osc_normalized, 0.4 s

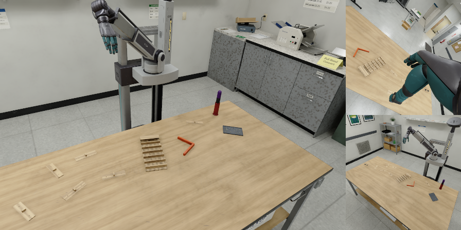R 395 -450 1384, 0 1 -100, 100 -1 0, 93, tips 15 -10 122, 21 103 119, 4 105 123, -13 105 119, -28 101 98. Base. Camera 1668 -877 1815, -69 47 -55, 53 85 6

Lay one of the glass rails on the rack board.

[0.004, 0.003, 0.027, 0.149, -0.016, -0.351, -1.00, 0.000, 0.000, 0.000, 0.000, 0.000, 0.000, 0.000, 0.000, 0.000, 0.000, 0.000, 0.000, 0.000, 0.000, 0.000, 0.000, 0.000, 0.000]
